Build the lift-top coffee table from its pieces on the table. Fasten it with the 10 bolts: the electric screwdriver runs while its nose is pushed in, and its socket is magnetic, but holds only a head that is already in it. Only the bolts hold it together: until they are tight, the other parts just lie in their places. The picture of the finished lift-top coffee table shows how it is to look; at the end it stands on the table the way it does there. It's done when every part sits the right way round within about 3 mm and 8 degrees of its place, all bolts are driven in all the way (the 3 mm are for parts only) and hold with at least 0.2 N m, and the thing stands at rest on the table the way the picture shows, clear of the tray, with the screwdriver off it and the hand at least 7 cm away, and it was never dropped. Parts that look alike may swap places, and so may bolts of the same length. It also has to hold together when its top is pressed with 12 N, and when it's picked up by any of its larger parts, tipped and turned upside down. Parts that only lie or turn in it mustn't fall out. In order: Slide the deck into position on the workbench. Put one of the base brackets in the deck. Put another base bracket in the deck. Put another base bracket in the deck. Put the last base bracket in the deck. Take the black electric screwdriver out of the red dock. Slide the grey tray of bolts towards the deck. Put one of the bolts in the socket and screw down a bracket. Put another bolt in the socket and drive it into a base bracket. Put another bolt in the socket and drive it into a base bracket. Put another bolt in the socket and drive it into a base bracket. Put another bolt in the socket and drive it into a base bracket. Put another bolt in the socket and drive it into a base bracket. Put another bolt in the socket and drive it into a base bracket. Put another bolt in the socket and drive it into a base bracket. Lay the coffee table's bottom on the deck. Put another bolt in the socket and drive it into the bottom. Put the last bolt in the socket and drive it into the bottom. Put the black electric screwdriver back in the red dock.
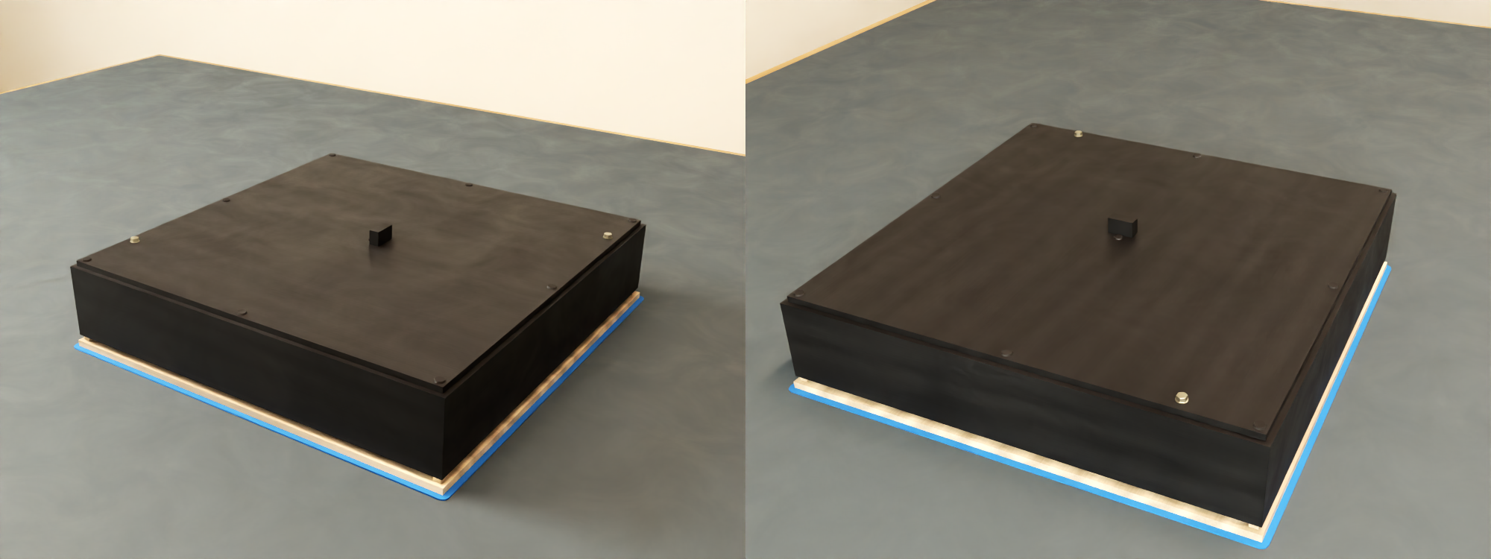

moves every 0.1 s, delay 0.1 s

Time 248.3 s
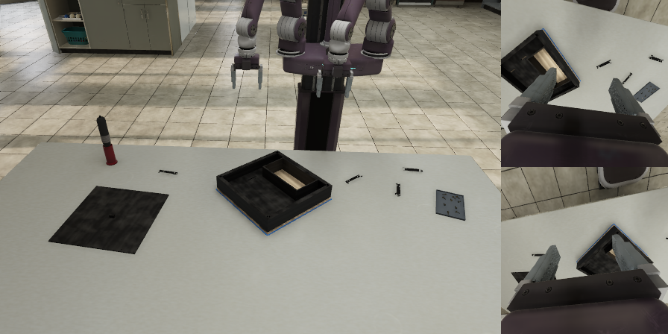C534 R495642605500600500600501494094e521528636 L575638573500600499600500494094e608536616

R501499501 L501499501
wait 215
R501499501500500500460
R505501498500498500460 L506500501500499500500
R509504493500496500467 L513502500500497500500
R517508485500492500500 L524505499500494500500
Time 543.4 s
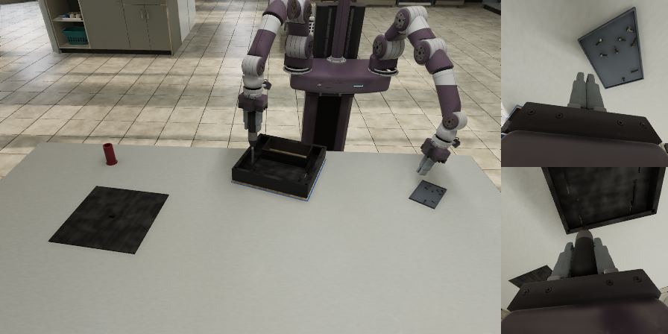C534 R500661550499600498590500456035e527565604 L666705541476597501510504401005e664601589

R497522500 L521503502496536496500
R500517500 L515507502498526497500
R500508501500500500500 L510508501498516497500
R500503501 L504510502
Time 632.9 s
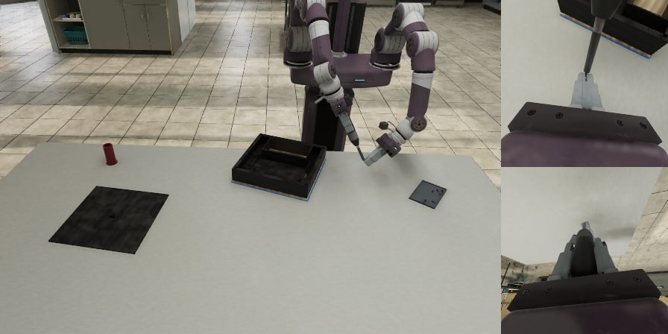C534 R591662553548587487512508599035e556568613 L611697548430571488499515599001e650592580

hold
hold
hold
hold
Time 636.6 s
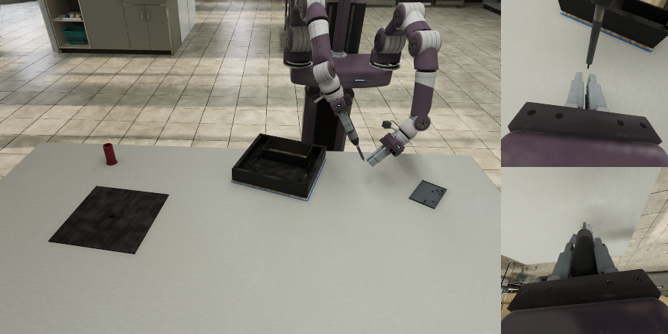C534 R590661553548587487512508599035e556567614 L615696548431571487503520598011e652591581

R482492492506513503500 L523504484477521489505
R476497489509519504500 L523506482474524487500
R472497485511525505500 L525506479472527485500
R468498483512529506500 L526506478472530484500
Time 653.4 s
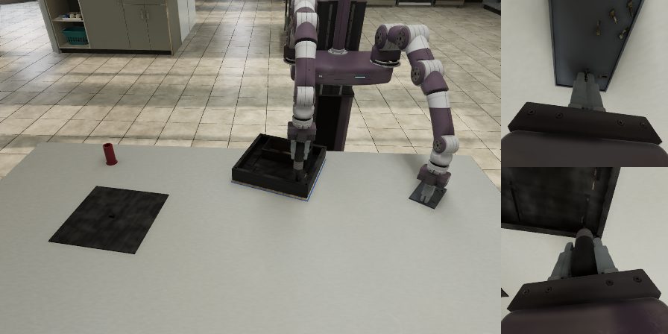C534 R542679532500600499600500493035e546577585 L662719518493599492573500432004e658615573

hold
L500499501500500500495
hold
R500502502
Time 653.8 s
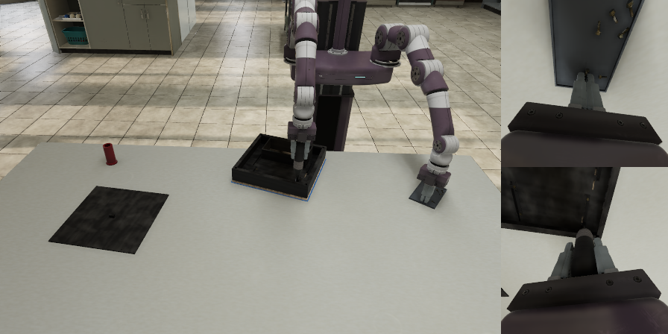C534 R542679531499600500600501493034e546578585 L663719518493599492573500432000e658615573

R500503502
hold
R500498501500500500500
hold
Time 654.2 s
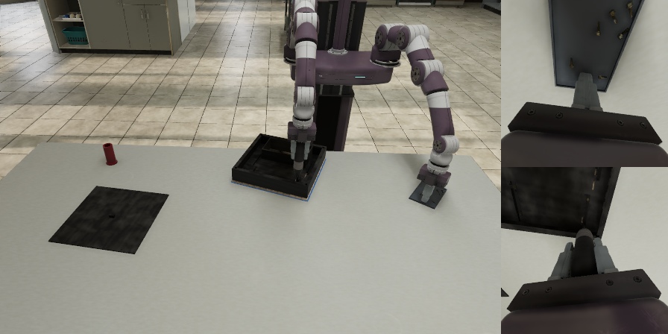C534 R542679531499600500600501493035e546578585 L663719518493599492573500432000e658615573

hold
hold
hold
hold
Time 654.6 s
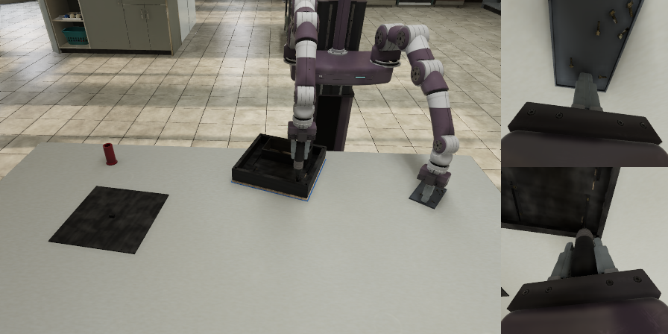C534 R542679531499600500600501493035e547577585 L663719518493599492573500432000e658615573

hold
hold
hold
hold
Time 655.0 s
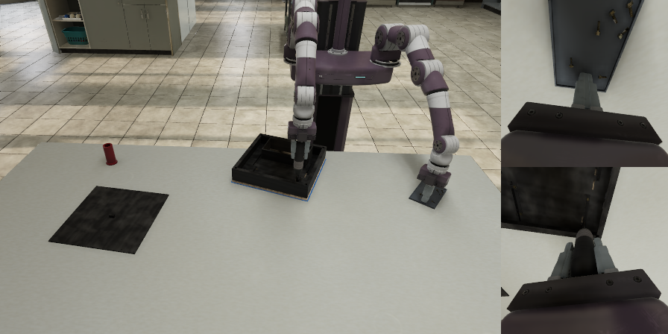C534 R543679531499600500600501493035e547577585 L663719518493599492573500432000e658615573

hold
hold
hold
hold
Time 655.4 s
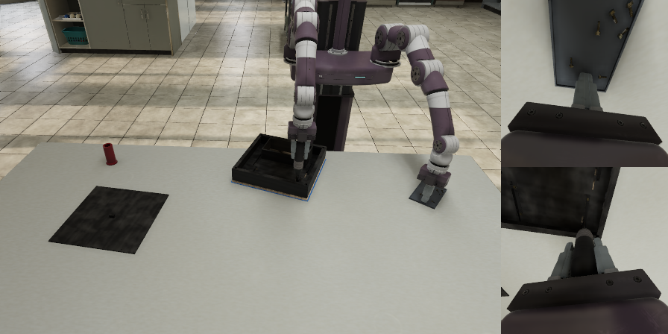C534 R543679531499600500600501493035e547577585 L663719518493599492573500432000e658615573

hold
hold
hold
hold
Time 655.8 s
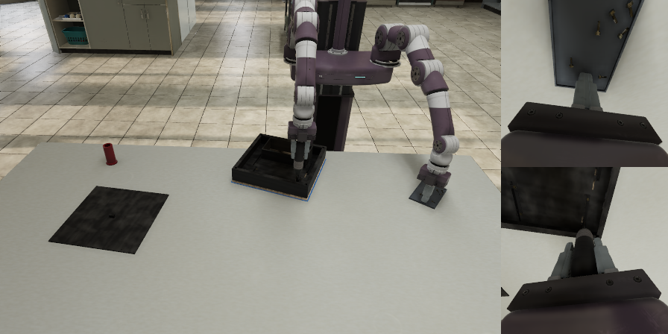C534 R543679531499600500600501493035e547577585 L663719518493599492573500432000e658615573

hold
hold
hold
hold
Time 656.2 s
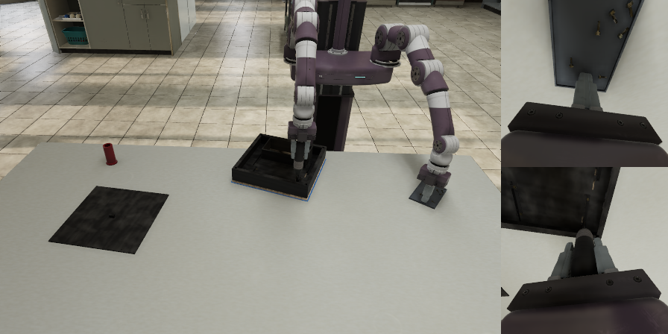C534 R543679531499600500600501493035e547577585 L663719518493599492573500432000e658615573

hold
hold
hold
hold
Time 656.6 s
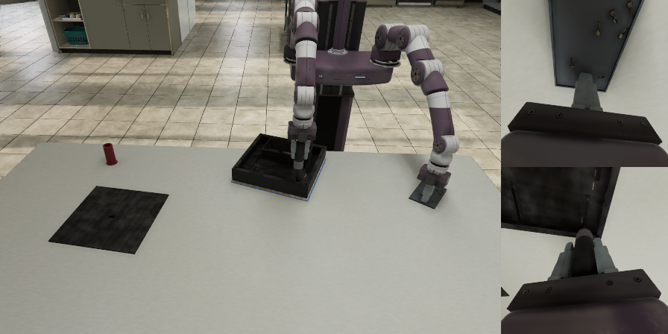C534 R543679531499600500600501493035e547577585 L663719518493599492573500432000e658615573

hold
hold
hold
hold
hold
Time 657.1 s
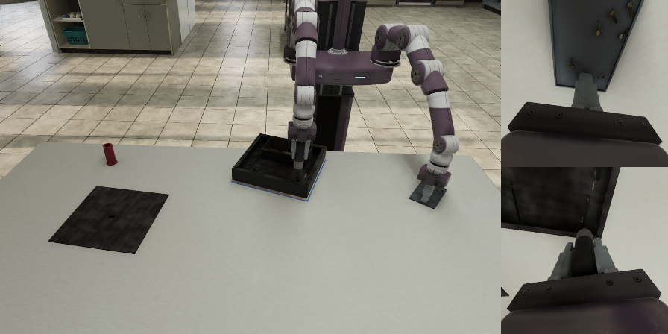C534 R543679531499600500600501493035e547577585 L663719518493599492573500432000e658615573

hold
hold
hold
hold
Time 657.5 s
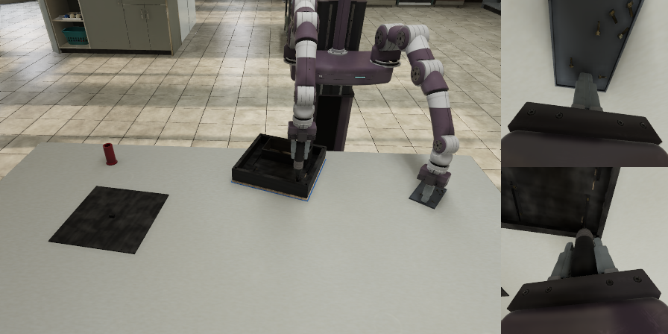C534 R543679531499600500600501493035e547577585 L663719518493599492573500432000e658615573

hold
hold
hold
hold
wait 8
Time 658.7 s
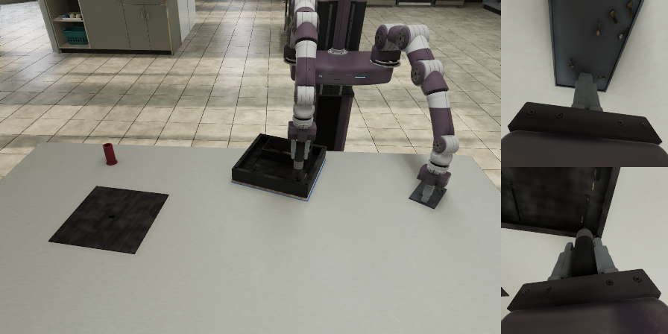C534 R543679531499600500600501493035e547577585 L663719518493599492573500432000e658615573

hold
hold
hold
hold
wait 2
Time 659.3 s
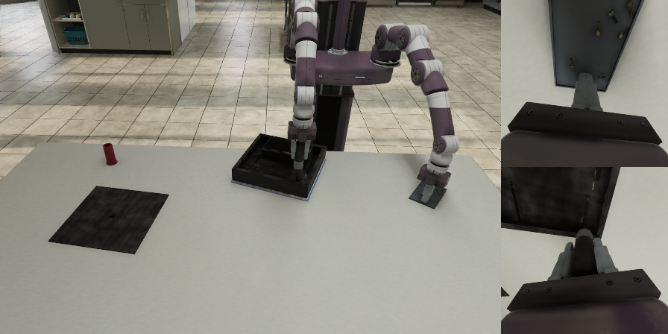C534 R543679531499600500600501493035e547577585 L663719518493599492573500432000e658615573

hold
hold
hold
hold
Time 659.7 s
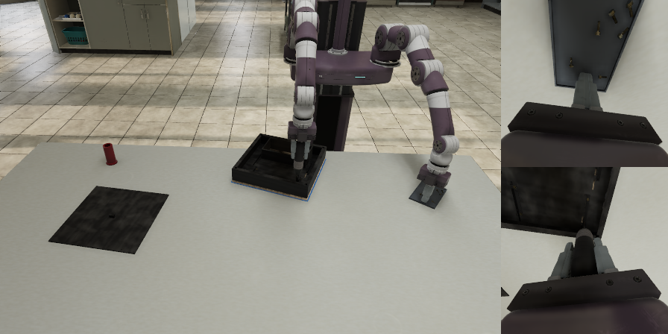C534 R543679531499600500600501493035e547577585 L663719518493599492573500432000e658615573

hold
hold
hold
hold
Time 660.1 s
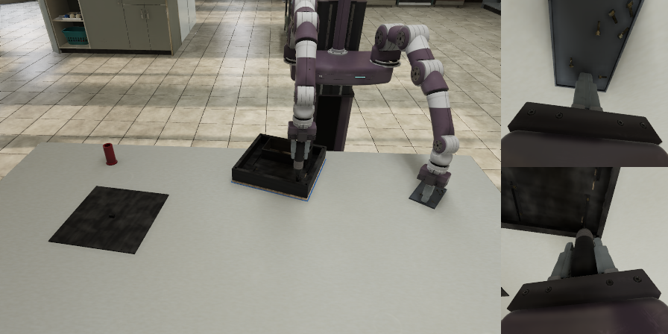C534 R543679531499600500600501493035e547577585 L663719518493599492573500432000e658615573

hold
hold
hold
hold
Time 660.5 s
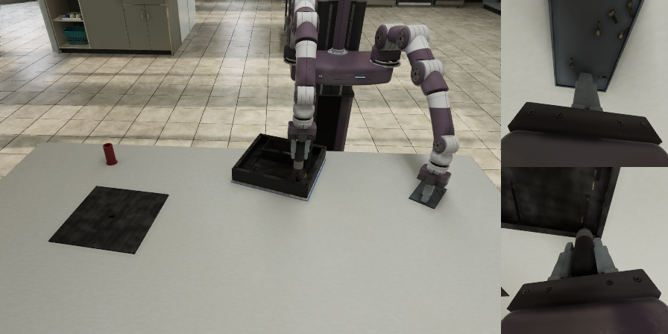C534 R543679531499600500600501493035e547577585 L663719518493599492573500432000e658615573

hold
hold
hold
hold
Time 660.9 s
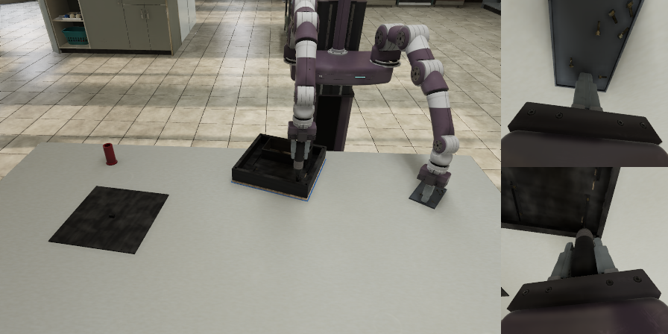C534 R543679531499600500600501493035e547577585 L663719518493599492573500432000e658615573

hold
hold
hold
hold
hold
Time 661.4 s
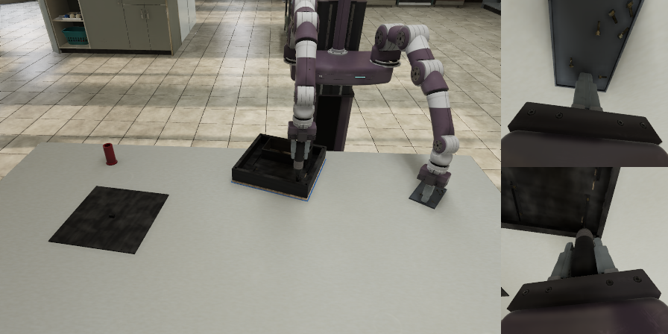C534 R543679531499600500600501493035e547577585 L663719518493599492573500432000e658615573

hold
hold
hold
hold
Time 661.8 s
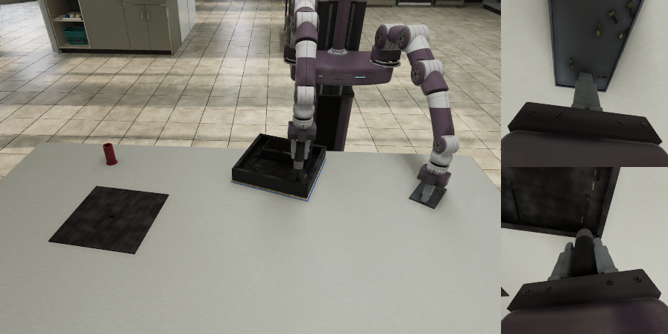C534 R543679531499600500600501493035e547577585 L663719518493599492573500432000e658615573

hold
hold
hold
hold
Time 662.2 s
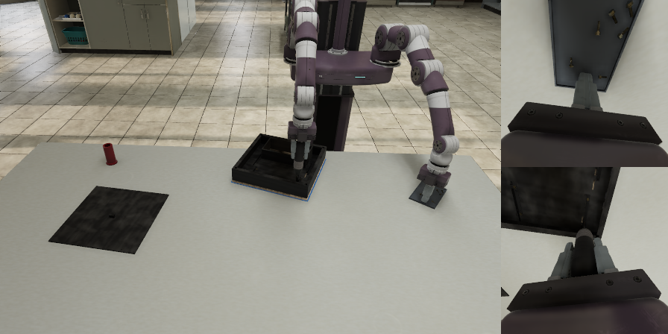C534 R543679531499600500600501493035e547577585 L663719518493599492573500432000e658615573

hold
hold
hold
hold
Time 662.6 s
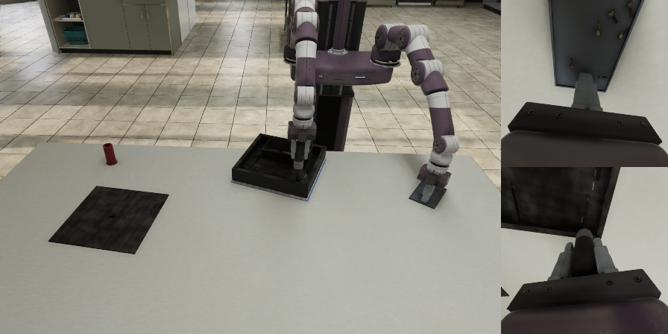C534 R543679531499600500600501493035e547577585 L663719518493599492573500432000e658615573

L500498501
R499501501 L500496501
L500491501
R500501501 L499486501
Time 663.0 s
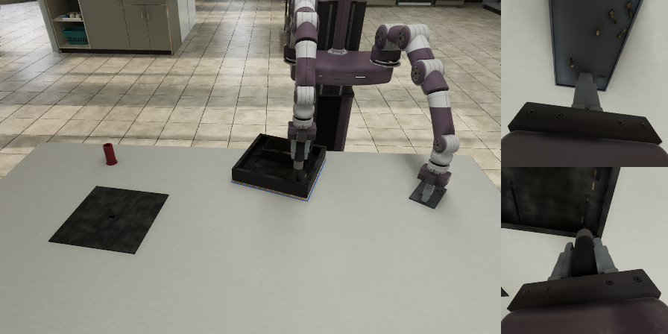C534 R542679531499600500600501493035e546577585 L663718518493599492573500432000e658613573

R500502501 L499481500
L500479501500500500514
L500481501500500500508
R500502501 L499485501
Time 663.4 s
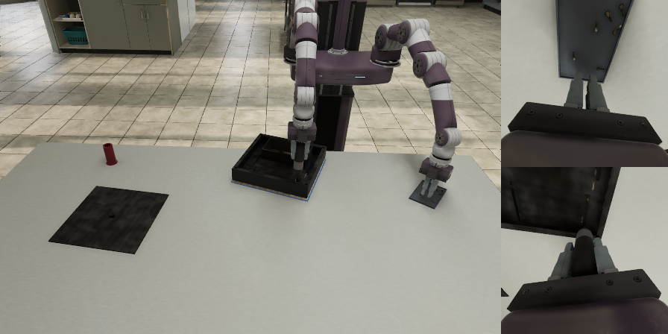C534 R542679531499600500600501493035e547578585 L663711518493599491573499432014e658608573

L499491501
R499503501
L500498501
R500503501
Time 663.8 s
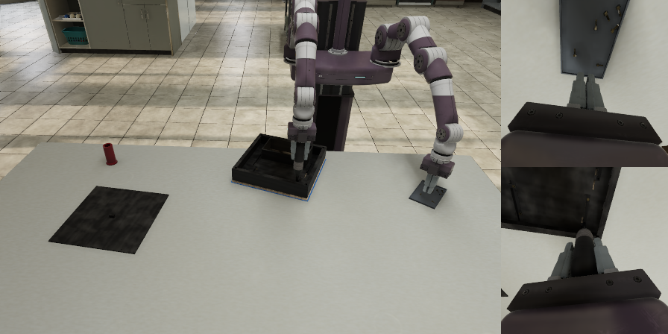C534 R542680531499600500600501493035e546578585 L663708518493599492573500432006e658604573

hold
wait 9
R499501502
R499499501
R499495501
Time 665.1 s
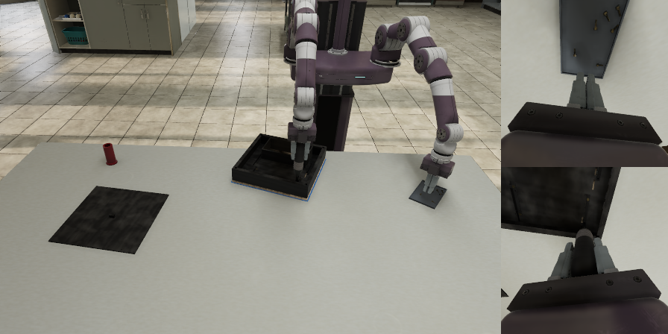C534 R543680531499600500600501493035e547578585 L663708518493599492573500432006e658604573

R500491501
R500484501
R500474501
R500467502
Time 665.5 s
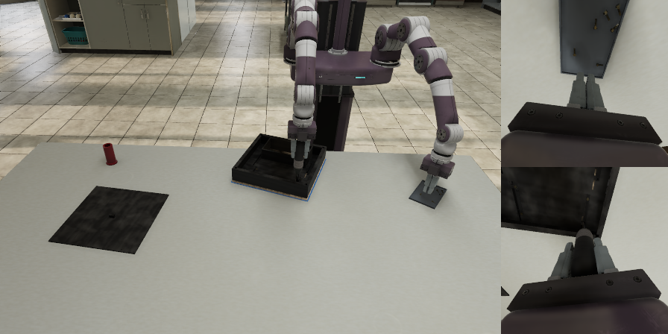C534 R542675531499600500600501493035e547574587 L662708517493599492573500432006e658603573

R500461501
R499462500e500475504
R499470500
R500481501
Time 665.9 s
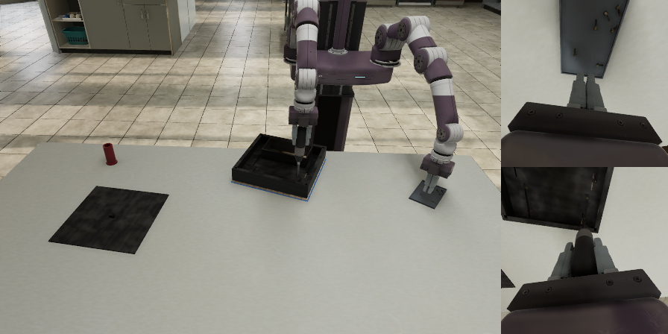C534 R542663532499600500600501493035e547566589 L662708518493599492573500432006e658603573

hold
R500496501
hold
hold
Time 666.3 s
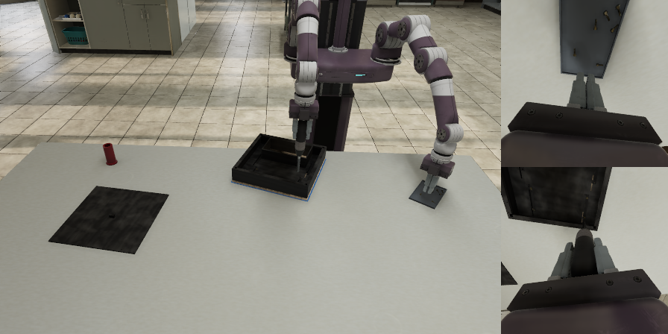C534 R542658531499600500600501493035e547563590 L662708518493599492573500432006e658603573

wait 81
R504499503499502499500 L498499501501496500500
R511500505498504497500e502495500 L496498502501491500500
R523502510497509493500 L493497503502482501500
R534503514497513489500 L489496503503473501500
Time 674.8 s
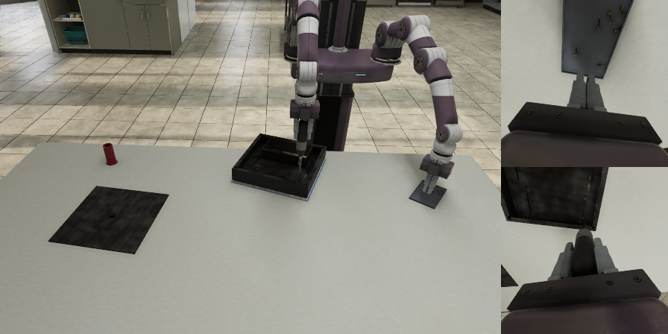C534 R544659532501600498600499490035e547562591 L662708518493599493577501436006e657603573

R544505519497516486500 L486496504504466501500
R550504522498517484500 L485494504504461501500
R554503526500518482500 L484495504504459501500
R554500528501517481500 L484495504505460500500
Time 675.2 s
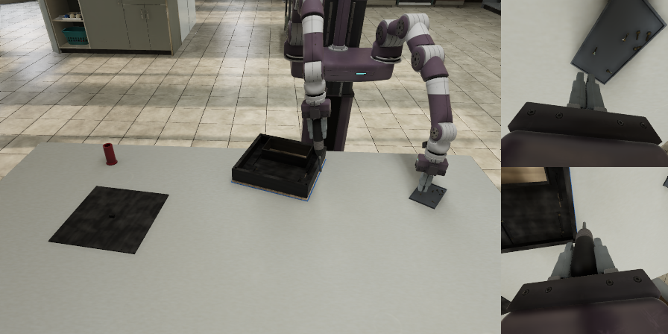C534 R562661539518598492593480470034e551559595 L656707519495600495597504478006e654601572

R552499528503515481500 L484495504505460500500
R547498528504513482500 L485495505504459499500
R536496523504510486500 L484495505503458499500
R524495517503506490500 L484495504503458499500
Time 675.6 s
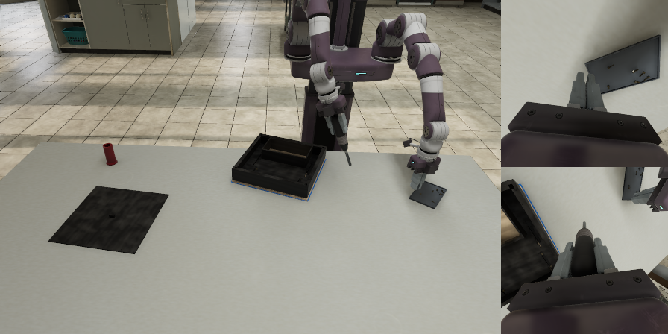C534 R585662550542590488574458448035e556557603 L649705521497600499591503542006e648599571

R512496510 L485495503503461499500
R505498505501501497500 L485495504503462498500
L485495503502462498500
L486495503502460497500
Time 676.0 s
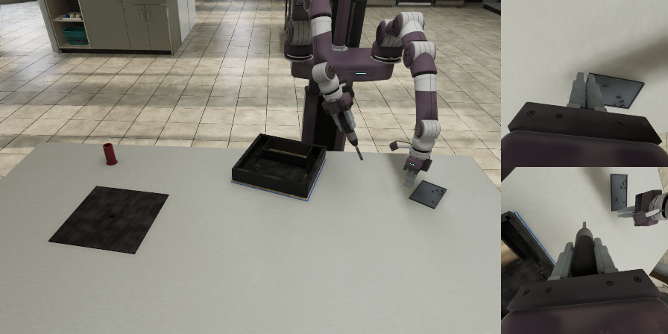C534 R590662553547587488570455444035e557557604 L642703522499600502554499584006e644597571

L486495504502460497500
L486494504502459497500
L485494503501459496500
L486495503501459496500e490503502
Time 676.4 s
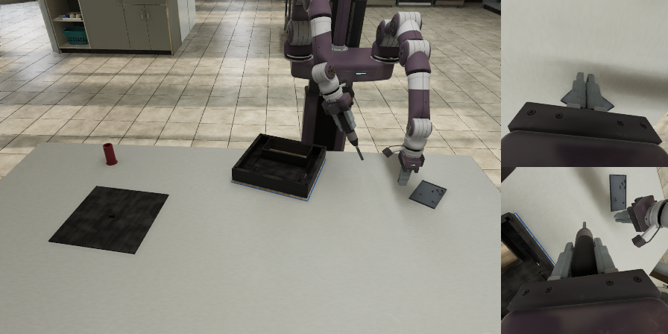C534 R590662554548587488570455444035e557557604 L637702523501600505505495600006e640597571

L486495503501460496500
L486494503500459496500
L486494502500461495500
L487495503500464495500
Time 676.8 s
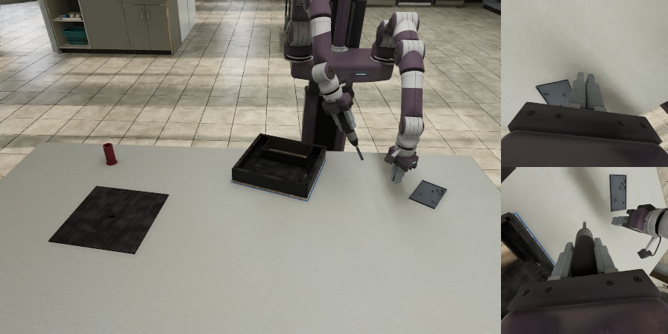C534 R590662554548587488570455444035e557558604 L630700523504600507443496582006e635597571

L490496502500472496500
L494497502499480498500e495498497
L497498502499489499500
hold
